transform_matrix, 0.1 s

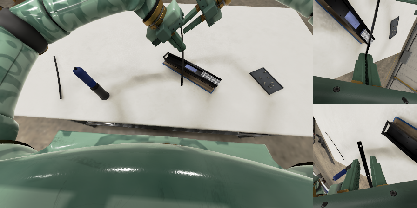R 615 -78 205, -7 71 -70, -1 -70 -71, 21. L 501 -65 207, -1 -70 -71, -1 -71 70, 2. Base. Camera 166 4 485, 36 2 -93, 7 -100 0
right matrix: 0.998 -0.005 -0.068 0.615 0.045 -0.702 0.711 -0.078 -0.052 -0.712 -0.700 0.205; gripper: 0.021
left matrix: 1.000 -0.007 -0.009 0.501 -0.011 -0.712 -0.702 -0.065 -0.001 0.702 -0.712 0.207; gripper: 0.002
base: 0.000 0.000 0.000

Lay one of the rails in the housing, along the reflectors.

right matrix: 0.998 -0.005 -0.068 0.614 0.045 -0.702 0.711 -0.077 -0.052 -0.712 -0.700 0.205; gripper: 0.000
left gripper: 0.000
